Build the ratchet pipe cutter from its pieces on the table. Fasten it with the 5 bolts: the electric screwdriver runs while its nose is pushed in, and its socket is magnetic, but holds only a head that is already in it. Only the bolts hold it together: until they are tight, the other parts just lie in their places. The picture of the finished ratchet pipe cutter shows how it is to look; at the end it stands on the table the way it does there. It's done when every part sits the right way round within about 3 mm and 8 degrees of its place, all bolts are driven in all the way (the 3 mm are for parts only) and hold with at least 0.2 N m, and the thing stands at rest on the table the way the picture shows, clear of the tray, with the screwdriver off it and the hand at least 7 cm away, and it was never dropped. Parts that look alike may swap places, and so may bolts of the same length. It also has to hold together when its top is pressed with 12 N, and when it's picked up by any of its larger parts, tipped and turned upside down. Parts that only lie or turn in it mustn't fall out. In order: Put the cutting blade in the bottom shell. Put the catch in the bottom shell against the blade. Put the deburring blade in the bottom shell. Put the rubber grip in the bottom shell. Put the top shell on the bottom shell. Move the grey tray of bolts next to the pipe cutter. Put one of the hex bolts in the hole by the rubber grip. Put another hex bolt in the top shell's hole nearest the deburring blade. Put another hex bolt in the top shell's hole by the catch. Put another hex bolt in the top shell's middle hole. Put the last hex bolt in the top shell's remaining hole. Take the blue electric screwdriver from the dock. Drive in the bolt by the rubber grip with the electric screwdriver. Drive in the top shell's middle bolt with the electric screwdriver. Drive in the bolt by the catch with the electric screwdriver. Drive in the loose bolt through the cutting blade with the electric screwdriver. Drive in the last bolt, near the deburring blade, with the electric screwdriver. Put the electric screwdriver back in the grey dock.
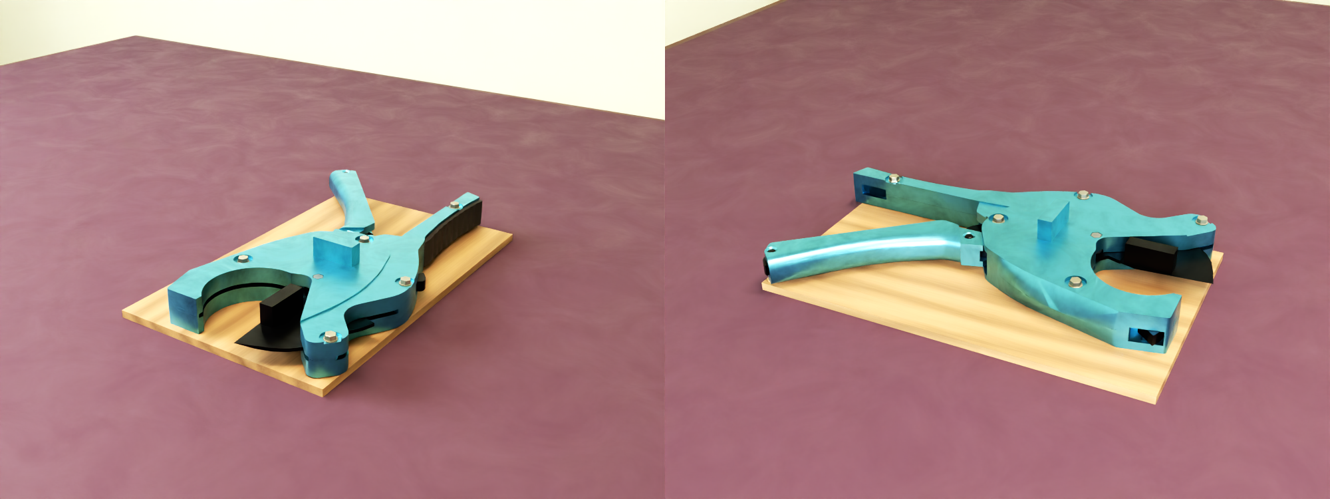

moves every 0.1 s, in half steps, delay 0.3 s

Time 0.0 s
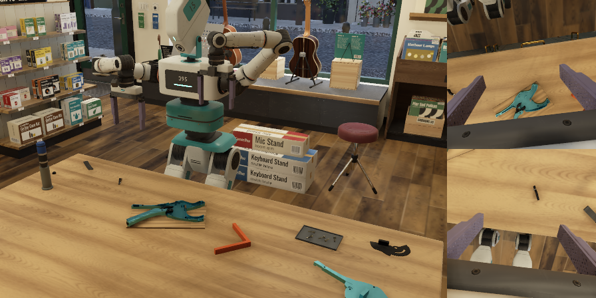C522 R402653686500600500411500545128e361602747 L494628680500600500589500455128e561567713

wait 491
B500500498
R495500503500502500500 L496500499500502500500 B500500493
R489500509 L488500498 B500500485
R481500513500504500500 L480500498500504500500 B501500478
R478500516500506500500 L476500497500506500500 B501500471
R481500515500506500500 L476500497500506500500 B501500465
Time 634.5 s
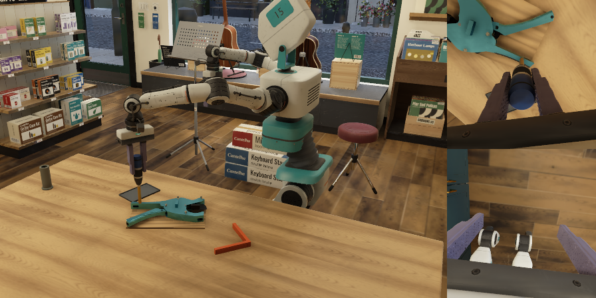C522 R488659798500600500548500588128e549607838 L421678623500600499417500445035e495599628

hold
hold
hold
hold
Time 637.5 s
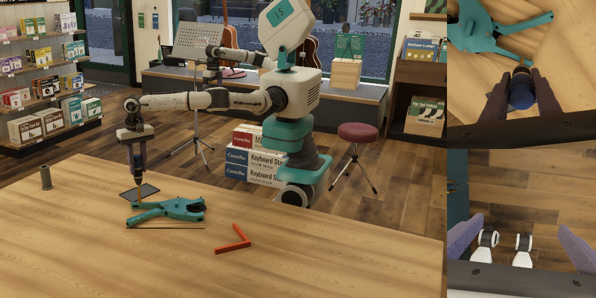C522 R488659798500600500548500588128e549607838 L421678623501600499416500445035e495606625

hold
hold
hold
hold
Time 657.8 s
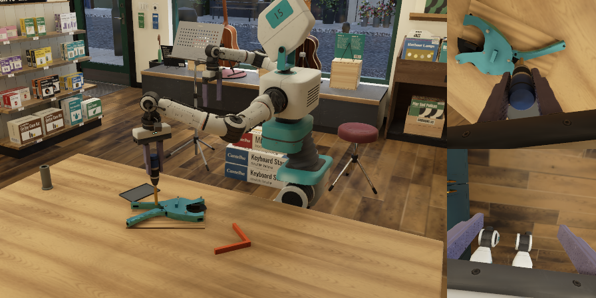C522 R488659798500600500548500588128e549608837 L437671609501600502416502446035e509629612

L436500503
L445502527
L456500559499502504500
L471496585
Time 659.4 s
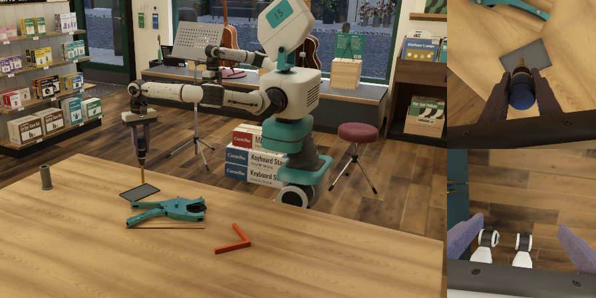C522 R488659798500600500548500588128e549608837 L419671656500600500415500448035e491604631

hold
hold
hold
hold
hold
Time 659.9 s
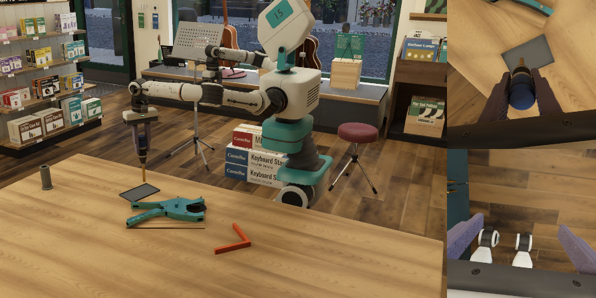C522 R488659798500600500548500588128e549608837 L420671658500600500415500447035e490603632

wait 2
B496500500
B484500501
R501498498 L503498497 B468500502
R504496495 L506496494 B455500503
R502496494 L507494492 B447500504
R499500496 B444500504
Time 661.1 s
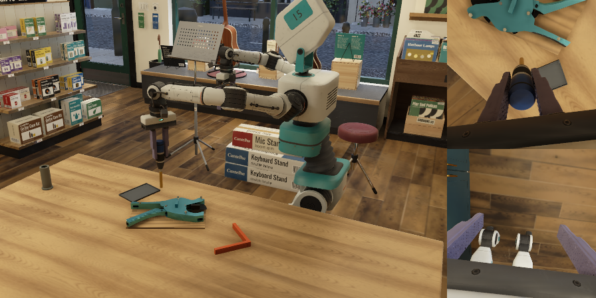C522 R508659785500600500547500588128e569608825 L442671644500600500416500446035e513604618

R499502504 L496500505
R498502506 L496500507501502498500
L496500507
hold
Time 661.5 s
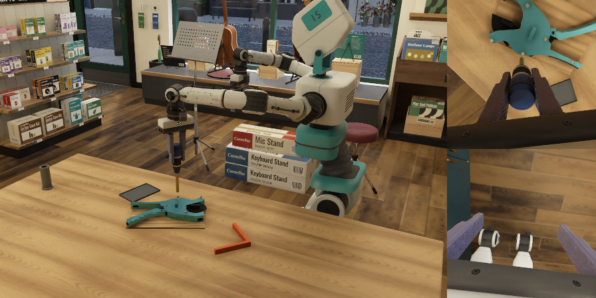C522 R523658776500600500546500589128e583608817 L458671635500600501416500445035e529604610

L501496498499500502500
hold
hold
hold
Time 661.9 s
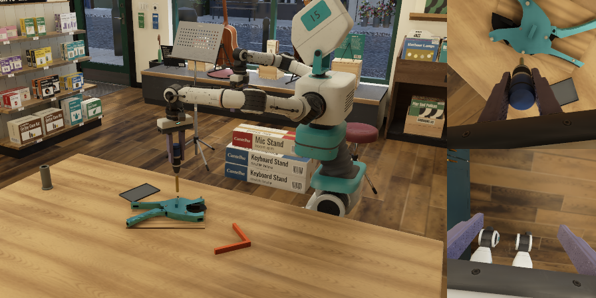C522 R522659777500600500546500589128e583608818 L457671636501600501416501446035e527603612

hold
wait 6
L501494498
L502492494
L502492492
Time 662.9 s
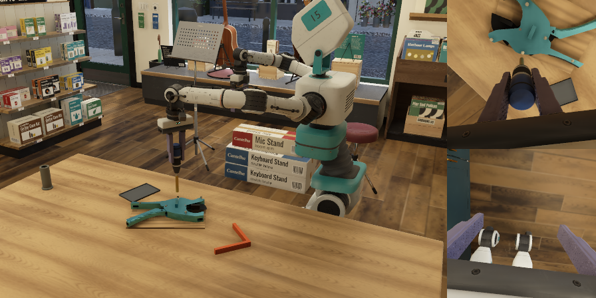C522 R522659777500600500546500589128e583608818 L457671636500600500416500446035e528603611

L501496492
L500498494
L499500496
L501500498
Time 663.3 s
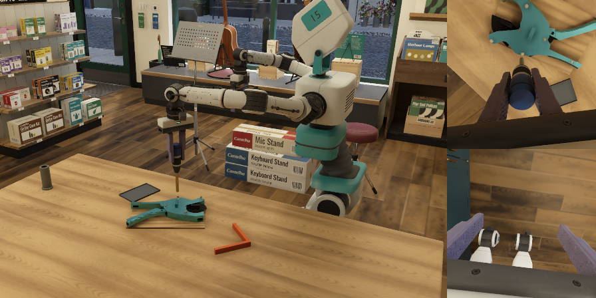C522 R522659777500600500546500589128e583608818 L457670635500600501416500446035e528603611

L503502499
hold
L500498500
hold
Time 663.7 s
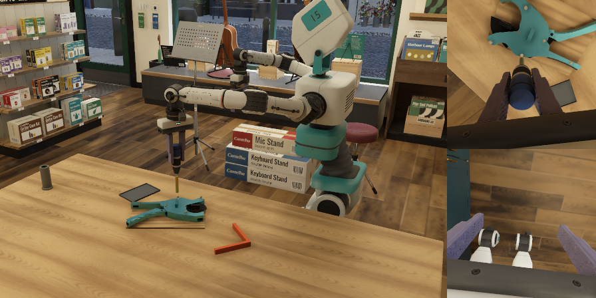C522 R522659777500600500546500589128e583608818 L457671634500600500416500446035e528603610

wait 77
L504504495
L506510489
L505512491
L501512496
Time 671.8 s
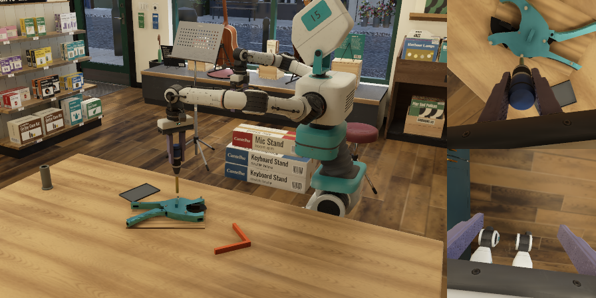C522 R522659777500600500546500589128e583608818 L457671634500600500416500446035e528604610

L500512500
L500512500
L502512501
L500514500
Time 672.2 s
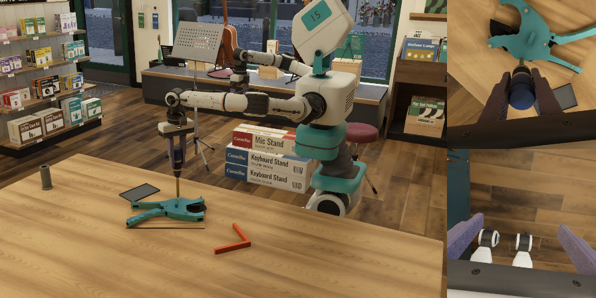C522 R522659777500600500546500589128e583608818 L458674632500600501416500446035e529605609

L500512500
L498508499500498500500
L500510500
hold
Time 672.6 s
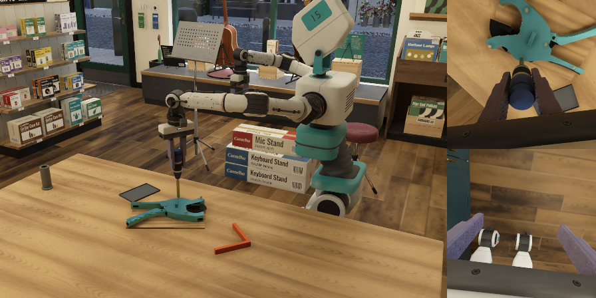C522 R522659777500600500546500589128e583608818 L458676632501600500416501446035e529605609

L501512498
hold
L501512498
L501512498
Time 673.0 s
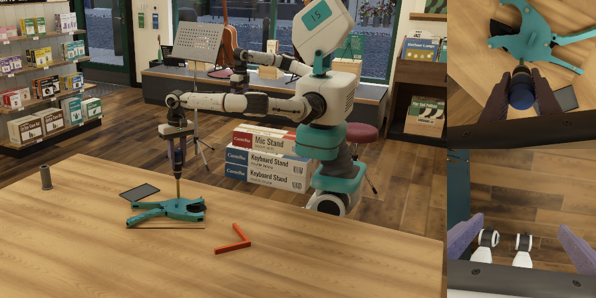C522 R522659777500600500546500589128e583608818 L458676633501600500416500445035e529605609

L501512498
L501514498
hold
L501514498
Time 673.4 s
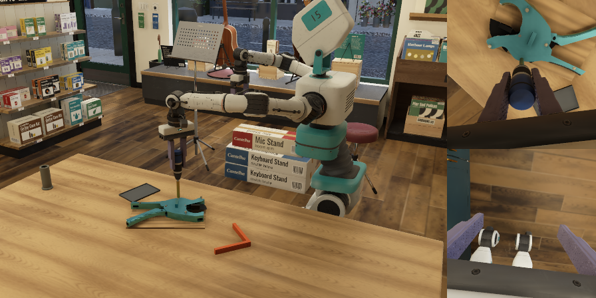C522 R522659777500600500546500589128e583608818 L458676633500600500416500445035e529606609

hold
L501514498
L501516498
hold
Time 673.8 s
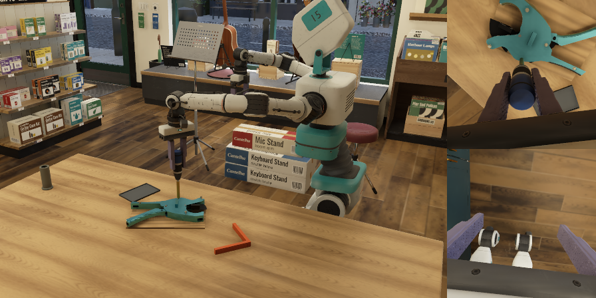C522 R522659777500600500546500589128e583608818 L458677633500600500416500445035e529606609

hold
hold
L501516498
hold
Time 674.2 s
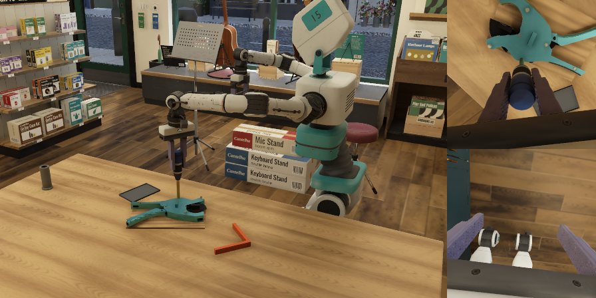C522 R522659777500600500546500589128e583608818 L458677633500600500416500445035e529606609

hold
hold
L501516498
hold
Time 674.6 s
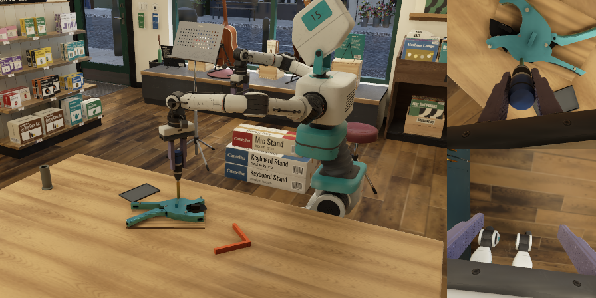C522 R522659777500600500546500589128e583608818 L458677633500600500416500445035e529606609

hold
hold
hold
hold
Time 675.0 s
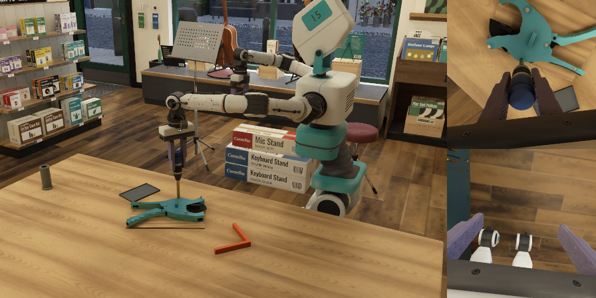C522 R522659777500600500546500589128e583608818 L458677633500600500416500445035e529606609

L501516498
hold
hold
L501514498
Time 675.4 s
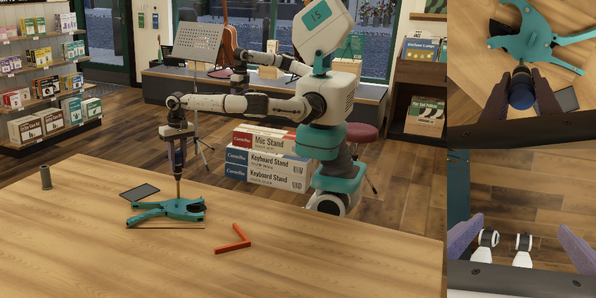C522 R522659777500600500546500589128e583608818 L458678633500600500416500445035e529606609

hold
L501514498
hold
hold
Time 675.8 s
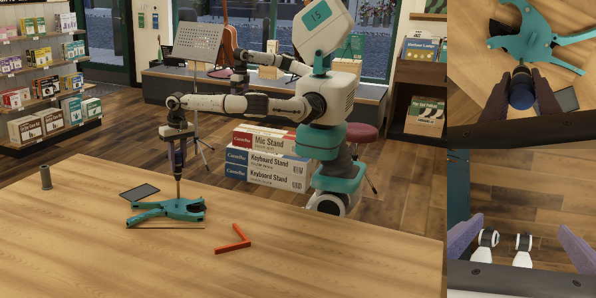C522 R522659777500600500546500589128e583608818 L458678633500600500416500445035e529606609

L501516498
hold
hold
hold
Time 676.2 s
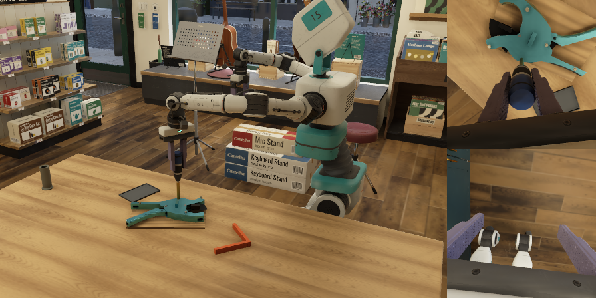C522 R522659777500600500546500589128e583608818 L458678633500600500416500445035e529606609

hold
hold
hold
hold
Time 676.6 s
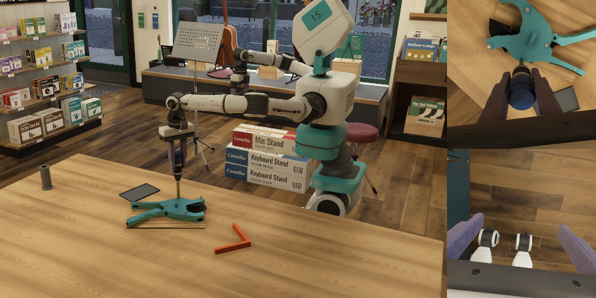C522 R522659777500600500546500589128e583608818 L458678633500600500416500445035e529606609

hold
hold
Le501472511
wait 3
L501516498
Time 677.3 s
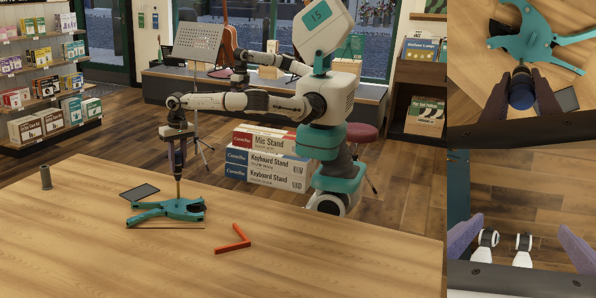C522 R522659777500600500546500589128e583608818 L458678633500600500416500445035e529603610

hold
L501512498
L501504498
L501492496
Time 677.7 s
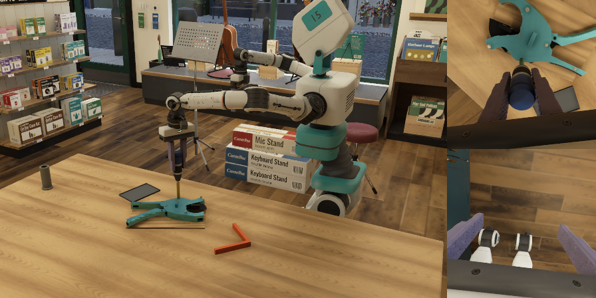C522 R522658777500600500546500589128e583608818 L458678633500600500416500445035e529602611

L505478497
L517472499
L535464503
L557472506
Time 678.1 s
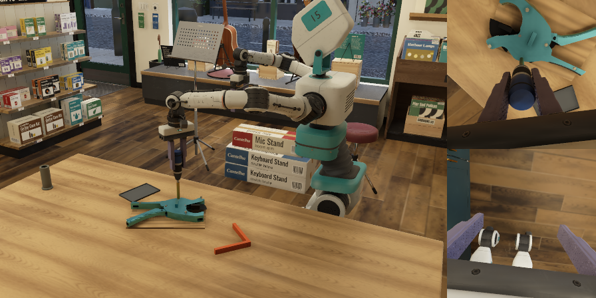C522 R522659777500600500546500589128e583608818 L458677632500600500416500445035e529602610

L573480507501500498500
L573488507
L565494506
L547500504
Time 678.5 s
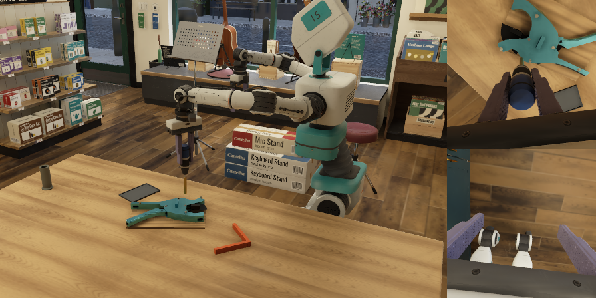C522 R522659777500600500546500589128e583608818 L467671633500600500416500445035e535602604

L529504501
L513506500
L504504499
hold
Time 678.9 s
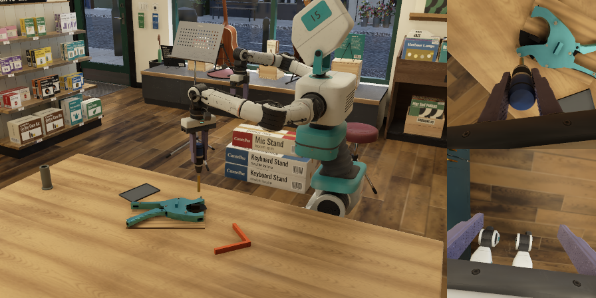C522 R522659777500600500546500589128e583608818 L479670634500600500416500445035e542612596

hold
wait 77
L501500498
L502506494
L502510494
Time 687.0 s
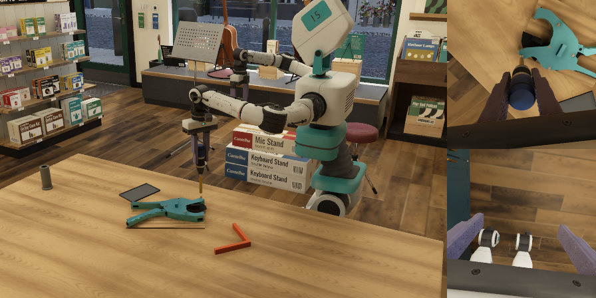C522 R522659777500600500546500589128e583608818 L480671634501600500416501445035e543615595

L503512497
L502512501
L500512500
L500512500
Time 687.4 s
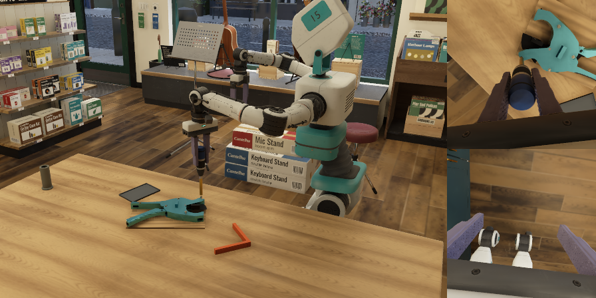C522 R522659777500600500546500589128e583608818 L480673633501600500416501445035e543616594

L500512500
L500514500
hold
hold
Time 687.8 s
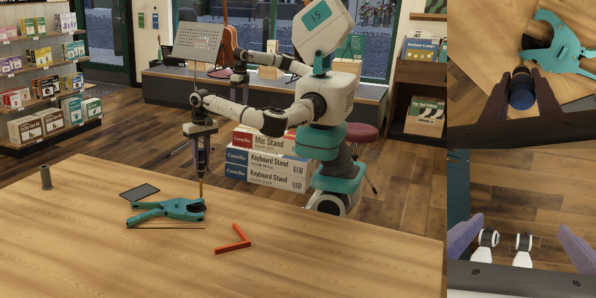C522 R522659777500600500546500589128e583608818 L481675633501600500416501445035e544618594

L500510500
L500512500
L500512500
L501512498
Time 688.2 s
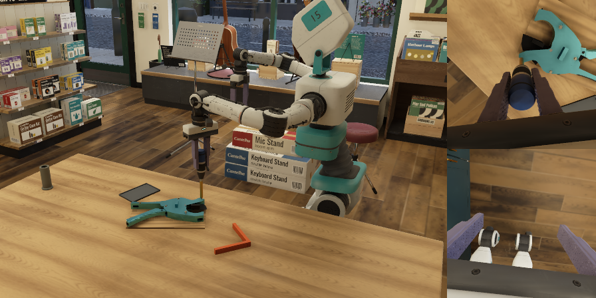C522 R522659777500600500546500589128e583608818 L481676633501600500416501445035e543618594

L501512498
L500514500
L500514500
hold
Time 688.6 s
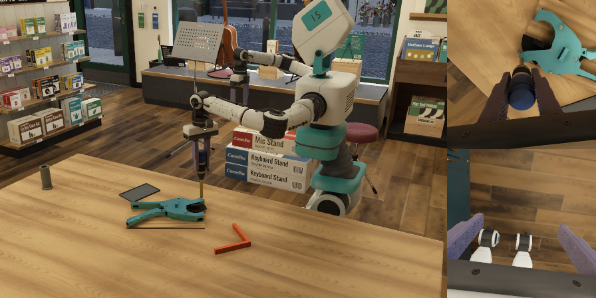C522 R522659777500600500546500589128e583608818 L481676633501600500416501445035e544619594

hold
L500514500
L500514500
hold
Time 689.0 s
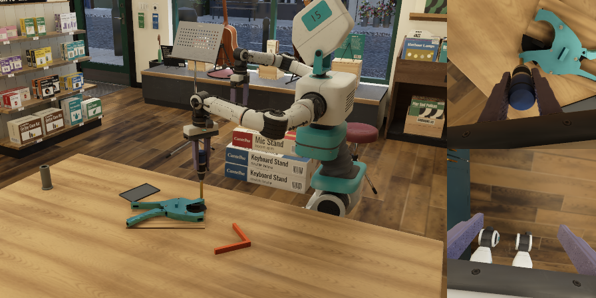C522 R522659777500600500546500589128e583608818 L481677633501600500416501445035e544619594

hold
L500514500
hold
L500514500
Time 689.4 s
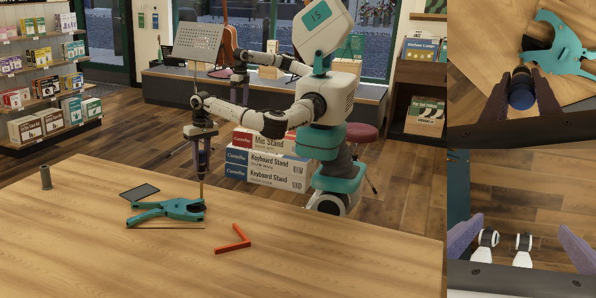C522 R522659777500600500546500589128e583608818 L481677633501600500416500445035e544619594

hold
hold
L500514500
hold
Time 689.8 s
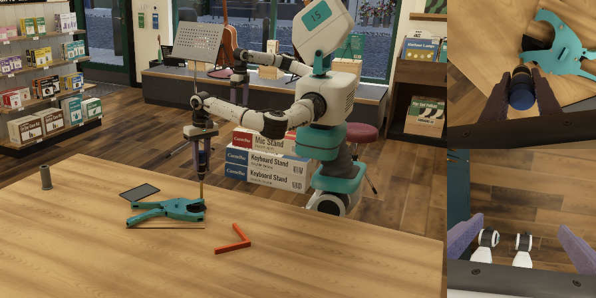C522 R522659777500600500546500589128e583608818 L481677633501600500416500445035e544620594

L500514500
hold
L500514500
hold
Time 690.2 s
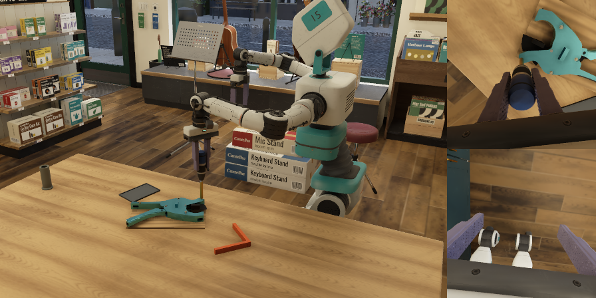C522 R522659777500600500546500589128e583608818 L481677633501600500416500445035e544620594

L500514500
hold
L500514500
hold
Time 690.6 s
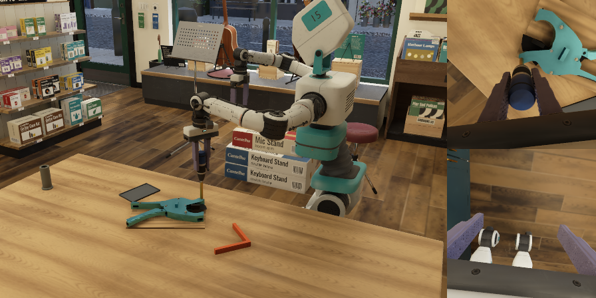C522 R522659777500600500546500589128e583608818 L481678633501600500416500445035e544620594

L500514500
hold
L500514500
hold
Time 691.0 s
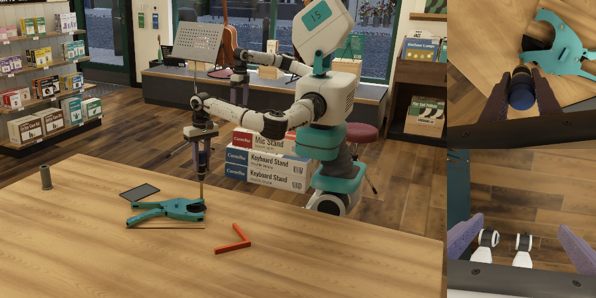C522 R522659777500600500546500589128e583608818 L481678633501600500416500445035e544620594

L500514500
hold
L500514500
hold
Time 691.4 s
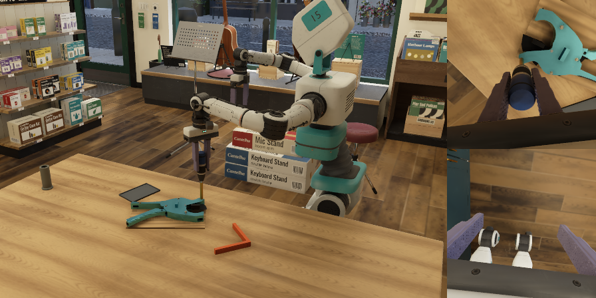C522 R522659777500600500546500589128e583608818 L481678633501600500416500445035e544620594

hold
hold
L500516500
hold
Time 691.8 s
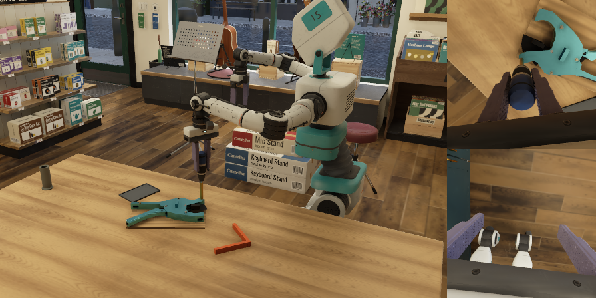C522 R522659777500600500546500589128e583608818 L481678633501600500416500445035e544620594

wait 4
Le507472498
Re500500500
Le504492499
hold
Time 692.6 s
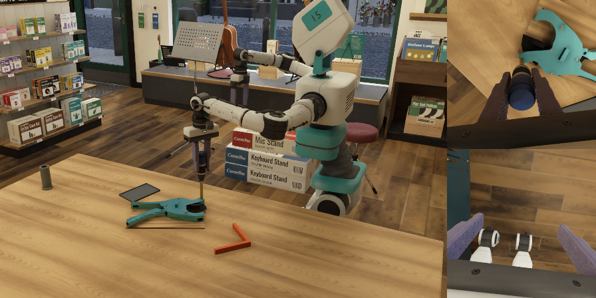C522 R522659777500600500546500589128e583608818 L481678633501600500416500445035e544620594

hold
L498512499
L500508500
L500498500
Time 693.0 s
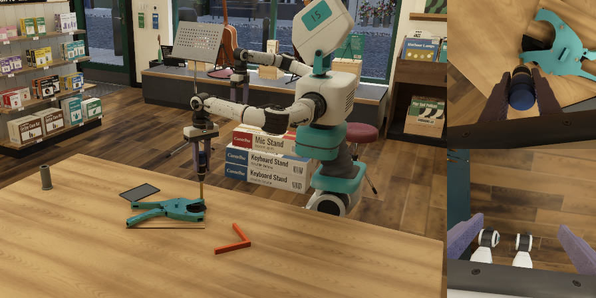C522 R522658777500600500546500589128e583608818 L481678633501600500416500445035e545615594

L501486498
L497474491
L490462480
L481462462
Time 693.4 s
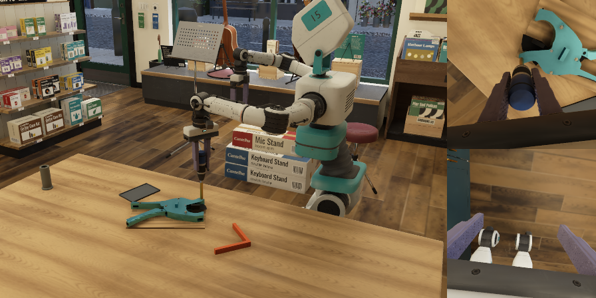C522 R522659777500600500546500589128e583608818 L481677633501600500416501445035e545615594

L467476445
L459486430
L458492420
L462498421499500502500
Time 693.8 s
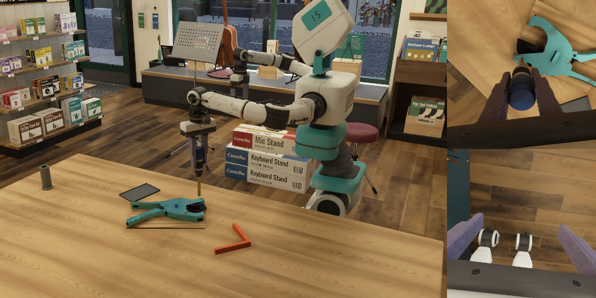C522 R522659777500600500546500589128e583608818 L478671627501600501416501445035e545612594

L464502434
L473506454
L484504472
L492504485
